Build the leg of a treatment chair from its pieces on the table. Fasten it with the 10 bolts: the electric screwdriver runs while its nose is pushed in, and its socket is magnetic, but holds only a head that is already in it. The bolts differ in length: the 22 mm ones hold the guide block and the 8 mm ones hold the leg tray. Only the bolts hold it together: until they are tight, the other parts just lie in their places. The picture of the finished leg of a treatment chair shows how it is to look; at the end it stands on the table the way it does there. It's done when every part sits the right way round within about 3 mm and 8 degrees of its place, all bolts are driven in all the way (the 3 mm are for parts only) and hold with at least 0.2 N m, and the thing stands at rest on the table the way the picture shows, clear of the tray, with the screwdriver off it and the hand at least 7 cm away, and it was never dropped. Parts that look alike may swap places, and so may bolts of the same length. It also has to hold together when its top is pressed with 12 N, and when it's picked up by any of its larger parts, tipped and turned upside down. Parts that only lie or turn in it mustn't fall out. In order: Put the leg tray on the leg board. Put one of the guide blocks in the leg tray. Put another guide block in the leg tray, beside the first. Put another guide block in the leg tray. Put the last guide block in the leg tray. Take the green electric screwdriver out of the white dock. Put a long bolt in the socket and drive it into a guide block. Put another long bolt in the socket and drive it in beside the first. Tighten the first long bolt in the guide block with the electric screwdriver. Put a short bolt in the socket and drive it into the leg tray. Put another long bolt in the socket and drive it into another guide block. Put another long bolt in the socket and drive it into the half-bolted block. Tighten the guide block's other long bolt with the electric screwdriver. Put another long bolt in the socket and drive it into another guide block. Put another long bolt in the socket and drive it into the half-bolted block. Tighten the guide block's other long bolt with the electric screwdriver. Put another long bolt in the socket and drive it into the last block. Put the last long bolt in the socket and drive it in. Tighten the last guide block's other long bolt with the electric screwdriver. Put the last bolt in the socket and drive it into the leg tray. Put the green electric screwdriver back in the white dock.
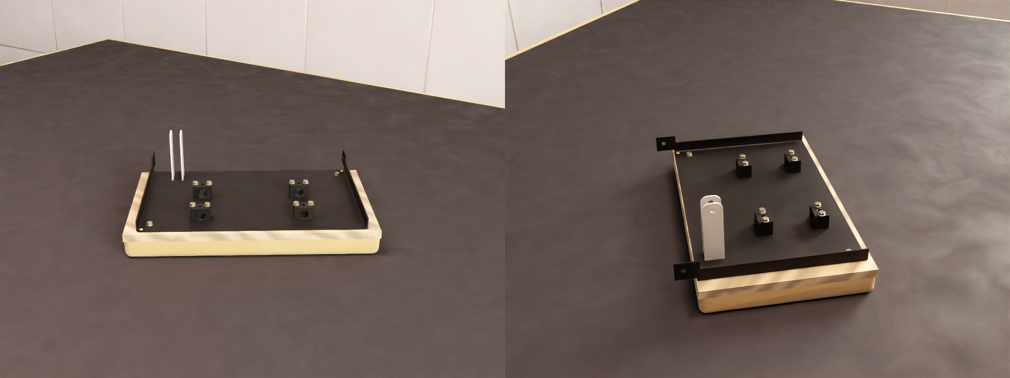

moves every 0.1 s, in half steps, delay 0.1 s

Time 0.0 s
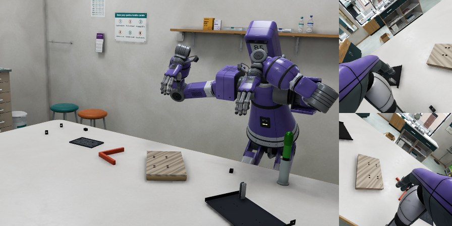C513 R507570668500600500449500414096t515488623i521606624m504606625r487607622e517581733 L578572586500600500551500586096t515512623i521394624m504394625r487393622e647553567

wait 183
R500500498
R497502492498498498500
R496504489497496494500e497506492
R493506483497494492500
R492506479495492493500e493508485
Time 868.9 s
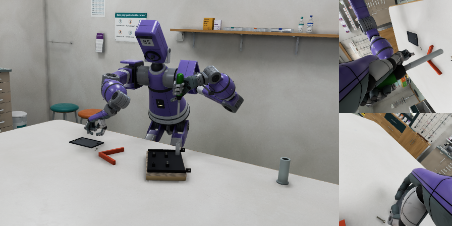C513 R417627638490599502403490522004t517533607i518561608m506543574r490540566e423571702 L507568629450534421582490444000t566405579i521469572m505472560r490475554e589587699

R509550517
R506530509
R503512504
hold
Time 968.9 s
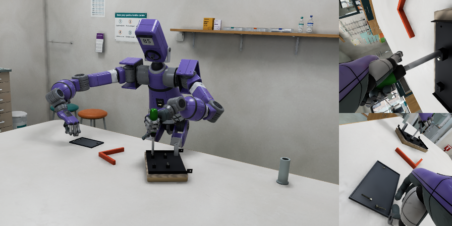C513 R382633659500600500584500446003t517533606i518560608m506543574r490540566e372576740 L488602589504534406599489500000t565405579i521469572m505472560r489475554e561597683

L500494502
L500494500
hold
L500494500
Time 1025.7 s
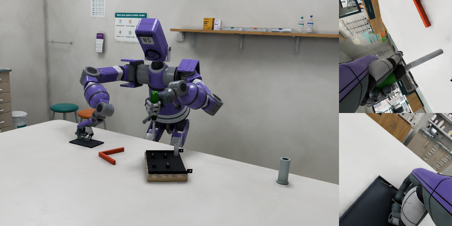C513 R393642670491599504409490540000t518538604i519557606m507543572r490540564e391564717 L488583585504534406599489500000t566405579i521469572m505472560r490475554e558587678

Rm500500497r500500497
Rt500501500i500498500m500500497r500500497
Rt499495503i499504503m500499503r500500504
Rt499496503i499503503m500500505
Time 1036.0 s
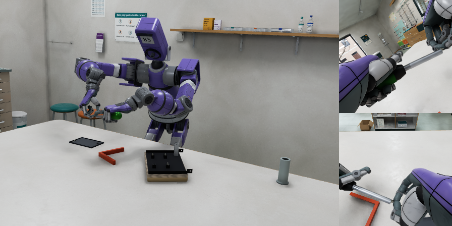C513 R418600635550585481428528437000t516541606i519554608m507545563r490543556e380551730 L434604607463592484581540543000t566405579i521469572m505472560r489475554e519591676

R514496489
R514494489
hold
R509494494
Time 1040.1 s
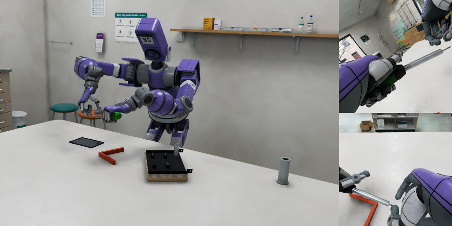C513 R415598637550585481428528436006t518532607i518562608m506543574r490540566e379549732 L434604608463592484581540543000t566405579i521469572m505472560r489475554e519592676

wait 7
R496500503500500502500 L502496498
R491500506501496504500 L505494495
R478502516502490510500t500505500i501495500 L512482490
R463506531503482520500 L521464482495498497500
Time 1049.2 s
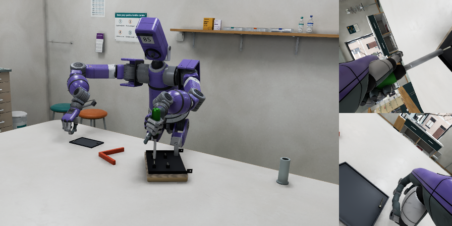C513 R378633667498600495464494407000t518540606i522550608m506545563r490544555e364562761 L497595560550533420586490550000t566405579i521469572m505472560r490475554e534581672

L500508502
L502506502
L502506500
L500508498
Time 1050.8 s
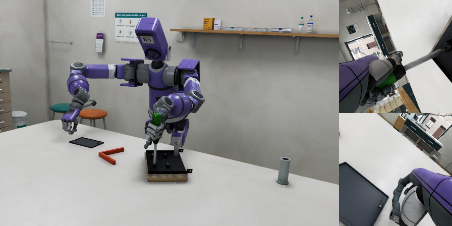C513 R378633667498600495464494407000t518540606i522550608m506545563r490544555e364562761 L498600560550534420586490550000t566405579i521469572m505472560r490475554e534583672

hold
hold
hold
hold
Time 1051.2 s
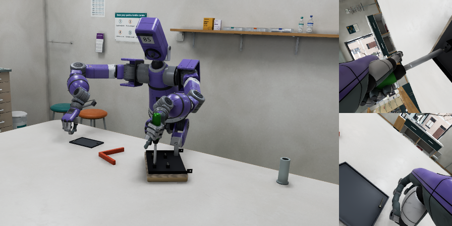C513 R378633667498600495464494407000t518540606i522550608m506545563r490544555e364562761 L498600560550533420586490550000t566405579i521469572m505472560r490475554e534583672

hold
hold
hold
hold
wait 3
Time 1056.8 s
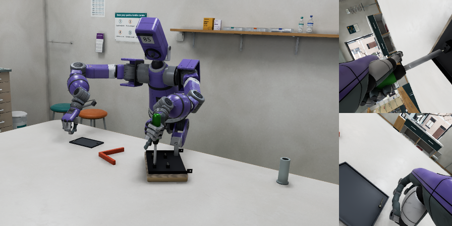C513 R378633668498600495464494407000t518540606i522550608m506545563r490544555e364562761 L498601560550534420586490550000t566405579i521469572m505472560r490475554e533583672

hold
hold
hold
hold
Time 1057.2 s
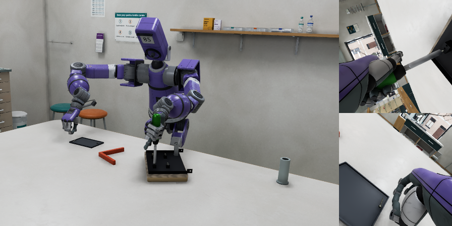C513 R378633668498600495464494407000t518540606i522550608m506545563r490544555e364562761 L498601560550534420586490550000t566405579i521469572m505472560r489475554e533583672

hold
hold
hold
hold
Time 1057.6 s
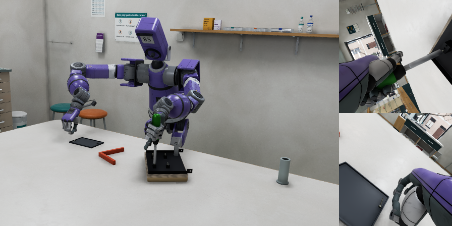C513 R378633667498600495464494407000t518540606i522550608m506545563r490544555e364562761 L498601560550534420586490550000t566405579i521469572m505472560r489475554e533583672

hold
hold
hold
hold
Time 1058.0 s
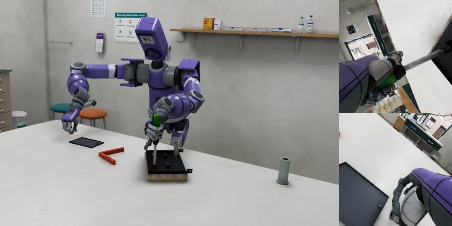C513 R378633667498600495464494407000t518540606i522550608m506545563r490544555e364562761 L498601560550534420586490550000t566405579i521469572m505472560r489475554e533583672

hold
hold
hold
hold
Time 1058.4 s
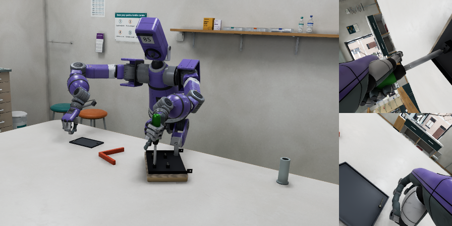C513 R378633667498600495464494407000t518540606i522550608m506545563r490544555e364562761 L498601560550534420586490550000t566405579i521469572m505472560r489475554e533583672

hold
hold
hold
hold
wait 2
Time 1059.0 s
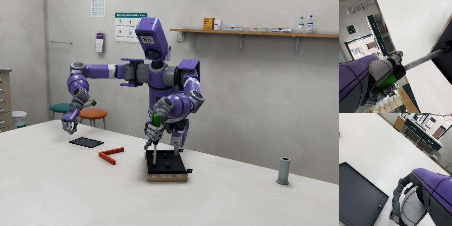C513 R378633667498600495464494407000t518540606i522550608m506545563r490544555e364562761 L498601560550534420586490550000t566405579i521469572m505472560r489475554e533583672

hold
hold
hold
hold
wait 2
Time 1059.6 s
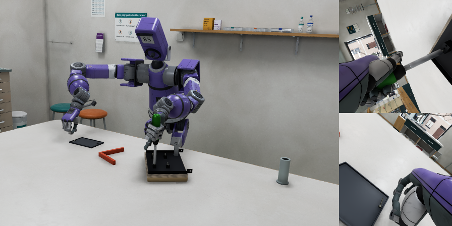C513 R378633667498600495464494407000t518540606i522550608m506545563r490544555e364562761 L498601560550534420586490550000t566405579i521469572m505472560r489475554e533583672

hold
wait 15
R504508497
R508518497
R511528496 L500508500
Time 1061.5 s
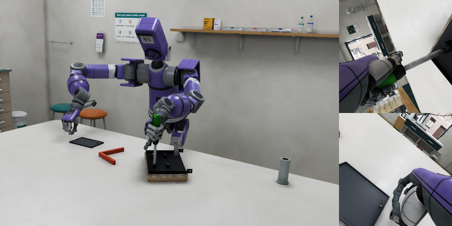C513 R379634667498600495464494407000t518540606i522550608m506545563r490544555e364563760 L498601560550534420586490550000t566405579i521469572m505472560r489475554e533583672

R511532496
R510528496
R506520497
R502510500
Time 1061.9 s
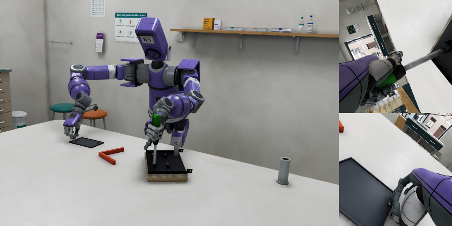C513 R381640666498600495464494407000t518540606i522550608m506545563r490544555e364565758 L498601560550534420586490550000t566405579i521469572m505472560r489475554e533583672

R500504500
hold
hold
hold
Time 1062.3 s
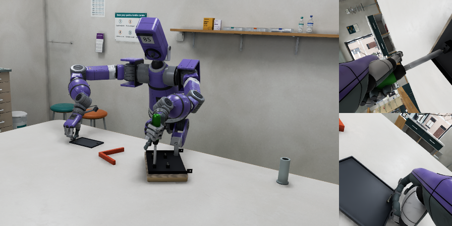C513 R381640667498600495464494407000t518540606i522550608m506545563r490544555e364566758 L498601560550534420586490550000t566405579i521469572m505472560r489475554e533583672

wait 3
R500502500
R500506500
R500508500
hold
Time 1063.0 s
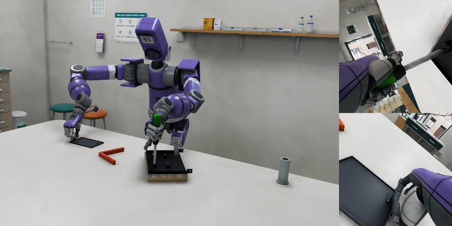C513 R381641667498600495464494407000t518540606i522550608m506545563r490544555e365566758 L498601560550534420586490550000t566405579i521469572m505472560r489475554e533583672

R502506498
R506506497
R510506496
R511506496i499495497
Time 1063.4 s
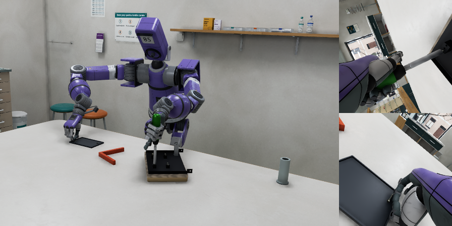C513 R381641666498600494464494407000t517541605i522550607m506545563r490544555e365566757 L498601560550534420586490550000t566405579i521469572m505472560r489475554e533583672

R511506496
R511504496
R513504496
R513502494
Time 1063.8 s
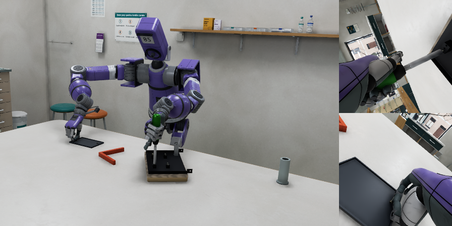C513 R384641666498600495464494407000t517541605i520550607m506545563r490544555e365567756 L498601560550534420586490550000t566405579i521469572m505472560r489475554e533583672

R511498494
R510500496
R510502496
R511504496
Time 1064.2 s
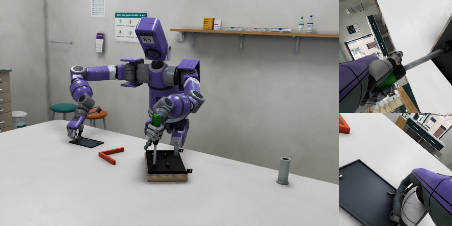C513 R386641665498600495464494407000t517541605i520550608m506545563r490544555e366567754 L498601560550534420586490550000t566405579i521469572m505472560r489475554e533583672

R511504496
R511504496
hold
R504502497
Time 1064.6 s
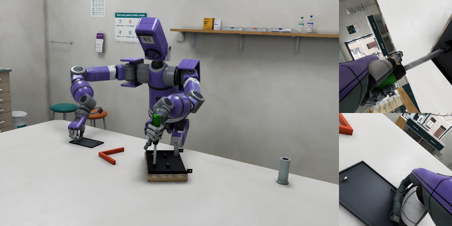C513 R388642664498600494464494407000t517541605i520550608m506545563r490544555e366567753 L498601560550534420586490550000t566405579i521469572m505472560r489475554e533583672

hold
hold
hold
Re505610540
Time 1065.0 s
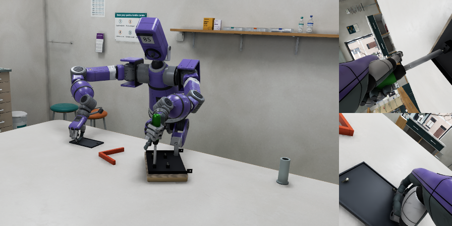C513 R388642664498600495464494407000t517541605i520550608m506545563r490544555e366567753 L498601560550534420586490550000t566405579i521469572m505472560r489475554e533583672

hold
hold
hold
hold
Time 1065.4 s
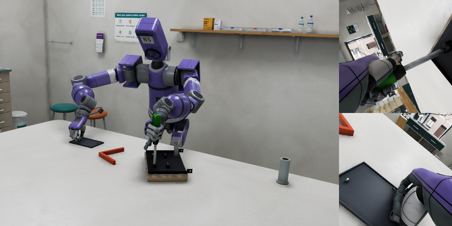C513 R388642664498600495464494407000t517541605i520550607m506545563r490544555e367581758 L498601560550534420586490550000t566405579i521469572m505472560r489475554e533583672

hold
hold
hold
hold
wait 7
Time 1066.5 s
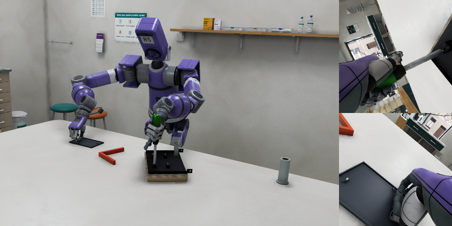C513 R388642664498600494464494407000t517541605i520550607m506545563r490544555e367581758 L498601560550534420586490550000t566405579i521469572m505472560r489475554e533583672

hold
hold
hold
hold
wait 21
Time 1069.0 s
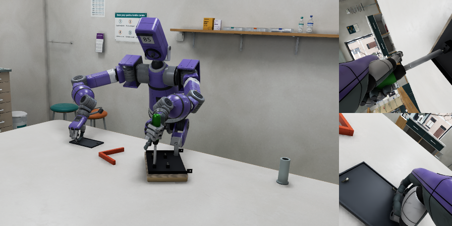C513 R388642664498600494464494407000t517541605i520550607m506545563r490544555e367581758 L498601560550534420586490550000t566405579i521469572m505472560r489475554e533583672

hold
hold
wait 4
L500506500
L500502500
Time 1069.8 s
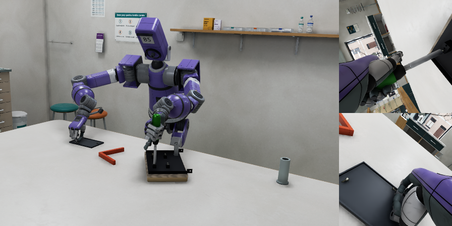C513 R388642664498600494464494407000t517541605i520550607m506545563r490544555e367581758 L498601560550534420586490550000t566405579i521469572m505472560r489475554e533583672

L500498500
L500496500
L498496500
L498494498
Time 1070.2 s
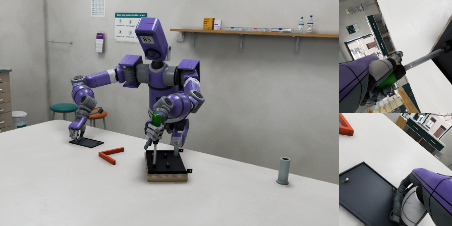C513 R388642664498600495464494407000t517541605i520550607m506545563r490544555e367581758 L498601560550534420586490550000t566405579i521469572m505472560r490475554e533583672

hold
L502494500
hold
L502498502
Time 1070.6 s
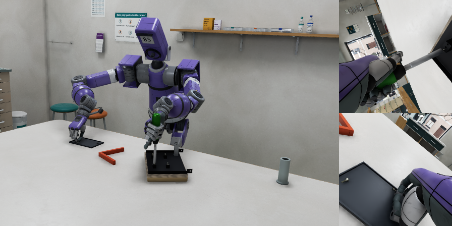C513 R388642664498600495464494407000t517541605i520550607m506545563r490544555e367581757 L498600560550533420586490550000t566405579i521469572m505472560r490475554e533583672

L501500504
L499500504
L498496500
hold
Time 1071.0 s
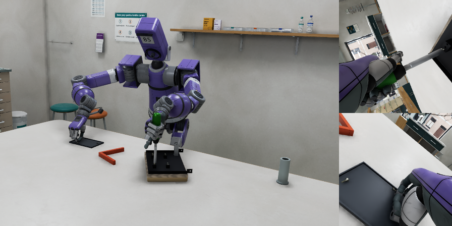C513 R388642664498600495464494407000t517541605i520550607m506545563r490544555e367581757 L498600560550533420586490550000t566405579i521469572m505472560r490475554e534583672

L500494500
hold
L502496500
hold
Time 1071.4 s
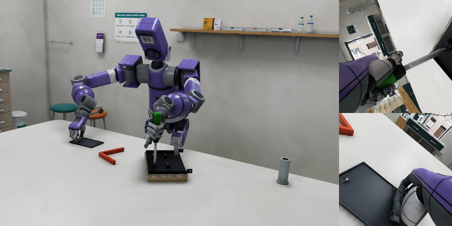C513 R388642664498600495464494407000t517541605i520550607m506545563r490544555e367581758 L498599560550533420586490550000t566405579i521469572m505472560r490475554e534583672

hold
hold
hold
hold
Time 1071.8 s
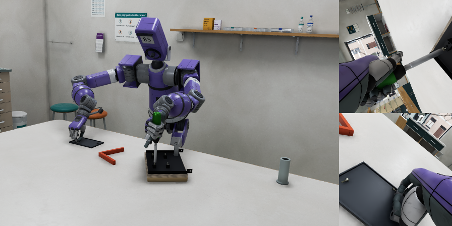C513 R388642664498600495464494407000t517541605i520550607m506545563r490544555e367581757 L498599560550533420586490550000t566405579i521469572m505472560r490475554e534582672

hold
hold
hold
hold
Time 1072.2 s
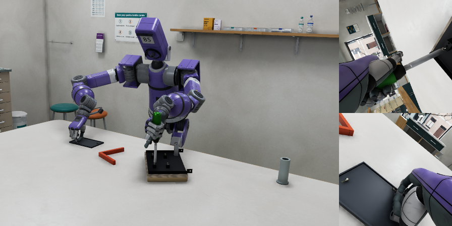C513 R388642664498600495464494407000t517541605i520550607m506545563r490544555e367581757 L498599560550533420586490550000t566405579i521469572m505472560r490475554e534582672

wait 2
L498496500
L498490500
L498484500
L500480500
L500474500
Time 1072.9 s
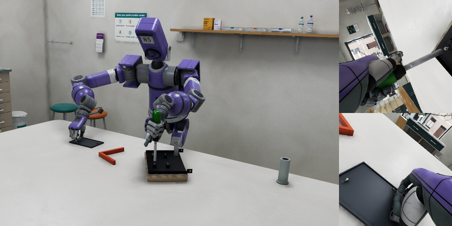C513 R388642664498600495464494407000t517541605i520550607m506545563r490544555e367581758 L498596560550533420586490550000t566405579i521469572m505472560r490475554e534581672

L500466500
L498456500
L498452500
L500450500
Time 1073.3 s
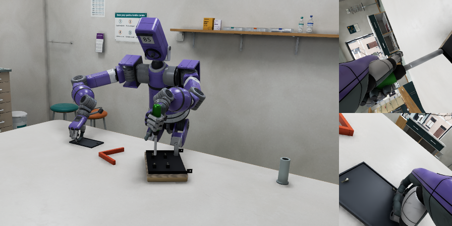C513 R388642664498600495464494407000t517541605i520550607m506545563r490544555e367581758 L498589560550533420586490550000t566405579i521469572m505472560r490475554e534578671

L500456500
L500468500
L500480500
L500492500
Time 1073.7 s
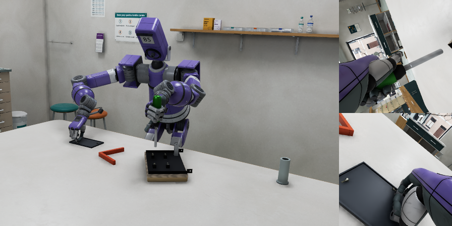C513 R388642664498600495464494407000t517541605i520550607m506545563r490544555e367581757 L498582560550533420586490550000t566405579i521469572m505472560r490475554e534574671

hold
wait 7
Rt501504498i500496497m500500501r500499501
Rt501500500i500501499m500499505r500498504
Rt500494501i499508500m500498508r500498506
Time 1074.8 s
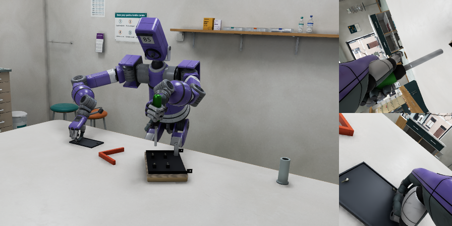C513 R388642664498600495464494407000t517541605i520551607m506545564r490542557e367581757 L498582560550533420586490550000t566405579i521469572m505472560r490475554e534574670

Rt501492502i499510501m500500506r500497507
Rm500500506r500498507
Ri498505501m500500504
Rt500496501r500501502
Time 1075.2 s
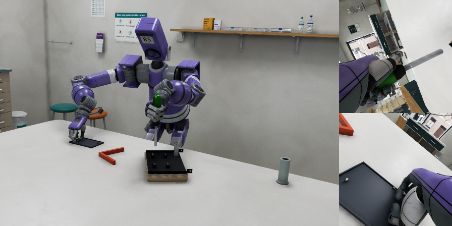C513 R388642664498600495464494407002t518535606i519561608m506544573r490540566e367581757 L498582560550533420586490550000t566405579i521469572m505472560r490475554e533574670

Ri499502500
R500496500
R498488498t499497501
R495474497t500501500i500498499
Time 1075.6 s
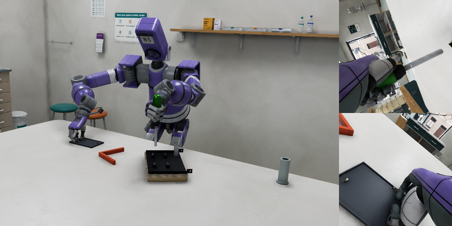C513 R388641664498600495464495407006t518532606i518562608m506544574r490541566e367581757 L498582560550533420586490550000t566405579i521469572m505472560r490475554e534574670

R495460495t500504498i501495498m500500498r500500498
R495460495t501507497i501494497m500500497r500500497
R493470495m500500497r500500497
R493480497t500498502i500502502m500500502r500500502
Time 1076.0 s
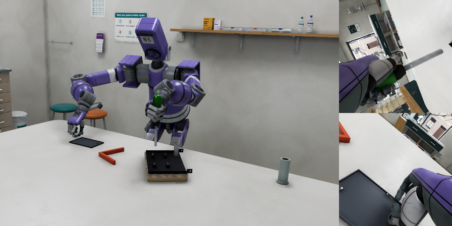C513 R387634663498600495464494407000t518538604i519557605m506543571r490541563e366578757 L498582560550533420586490550000t566405579i521469572m505472560r490475554e534574670

Rm500500502
Ri499503502m500500502
Rm500500502
hold
hold
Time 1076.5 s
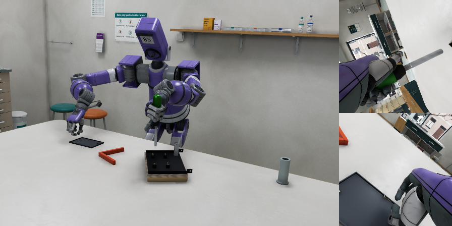C513 R386632662498600495464494407003t518534607i518561608m506543574r490541566e366578757 L498582560550533420586490550000t566405579i521469572m505472560r490475554e534574670

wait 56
R500500500500498500500
R500494498500494500500
R500486498500488500500t500502500i500498500
R501478494500472500500t500505500i501495500
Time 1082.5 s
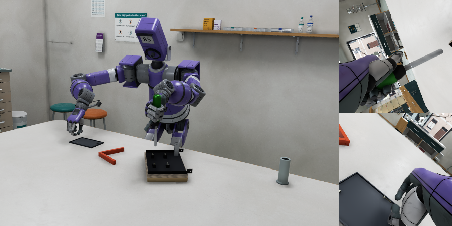C513 R386631662498600495468494405003t518534607i518560608m506543574r490541566e366577758 L498582560550533420586490550000t566405579i521469572m505472560r490475554e534574670

R502474489500454500500i501495500
R500474486500440500500i501495500
R499480484500432500500i501495500
R499486480500430500500t500501500i500496500
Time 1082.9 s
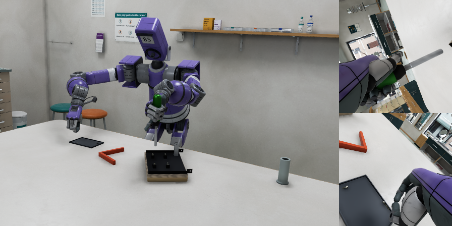C513 R387627660500600495506495400000t518539607i519554608m506543575r490541566e365574758 L498582560550533420586490550000t566405579i521469572m505472560r490475554e534574670

R498492478500430500500t500503500
R500496478500430500500t500504500e517504455
R500502478500430500500t500501499i500497499m500500499
R500506478500430500500t500503497i501495497m500500498r500500498
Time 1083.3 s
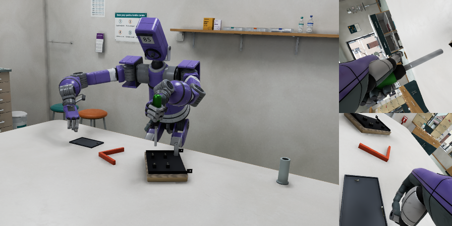C513 R386626655502600496553496415000t518540607i519552609m506543574r490541566e368575749 L498582560550533420586490550000t566405579i521469572m505472560r490475554e534574670

R503514479500430500500t501506496i502493496m500500497r500500497
R501522482498436500500m500500497r500500497
R501530484498446500500i501494496m500500497r500500497
R500530490500464500500m500500497r500500497
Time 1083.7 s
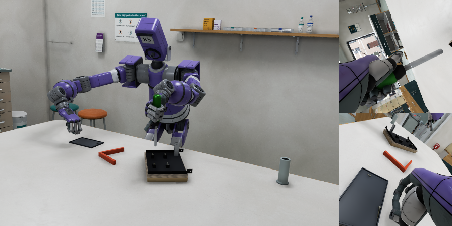C513 R387630651505600497584494446000t518541606i522551608m506543570r490541562e378579734 L498582560550533420586490550000t566405579i521469572m505472560r490475554e534574670

R501520494500482500500m500500497r500500497
R500510498500494502500m500500497r500500497
R500504500m500500497r500501497
Rm500500497r500501497
